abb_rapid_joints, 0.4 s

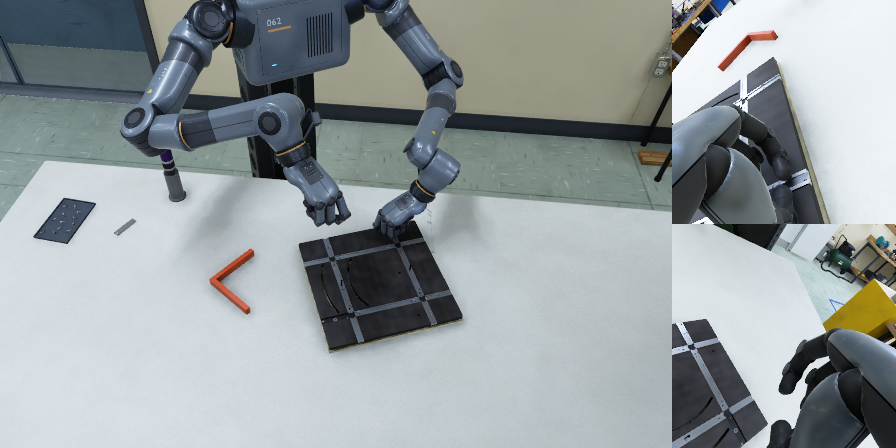R joints 44 52 -33 114 51 -80 36, 611 -149 272, 0 0 -100, 95 32 0, 12, tips 18 26 108, 26 66 109, 6 44 75, -13 40 67. L joints 26 37 -39 99 73 -70 -49, 503 82 19, -3 0 -100, -1 100 0, 0, tips 17 -36 107, 25 -55 108, 6 -44 69, -13 -41 62. Torso joints 656. Base. Camera 1340 -446 1087, -63 28 -73, 41 91 0
T_ROB_R: MoveAbsJ [43.5,52.3,-33.4,114.3,50.6,-79.8,35.9], vmax, fine, tool0;
T_ROB_R: g_MoveTo 12.5;
T_ROB_R: Set_thumb [17.7,25.9,107.7];
T_ROB_R: Set_index [25.7,66.3,109.0];
T_ROB_R: Set_middle [5.6,43.6,74.6];
T_ROB_R: Set_ring [-13.1,40.3,66.6];
T_ROB_L: MoveAbsJ [26.3,36.8,-38.9,98.6,73.2,-70.2,-48.8], vmax, fine, tool0;
T_ROB_L: g_MoveTo 0.0;
T_ROB_L: Set_thumb [17.1,-35.7,107.3];
T_ROB_L: Set_index [24.7,-55.3,107.8];
T_ROB_L: Set_middle [5.6,-43.8,68.9];
T_ROB_L: Set_ring [-13.3,-41.3,61.6];
Set_torso [656.0];
Set_base [0.0,0.0,0.0];

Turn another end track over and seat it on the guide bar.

T_ROB_R: g_MoveTo 13.1;
T_ROB_R: Set_index [26.0,66.3,109.0];
T_ROB_R: Set_middle [5.6,43.6,74.7];
T_ROB_R: Set_ring [-13.1,40.3,66.7];
T_ROB_L: g_MoveTo 0.1;
T_ROB_L: Set_thumb [18.0,-36.8,106.7];
T_ROB_L: Set_index [24.9,-55.9,108.2];
T_ROB_L: Set_middle [5.6,-43.8,68.8];
T_ROB_L: Set_ring [-13.2,-40.8,62.3];
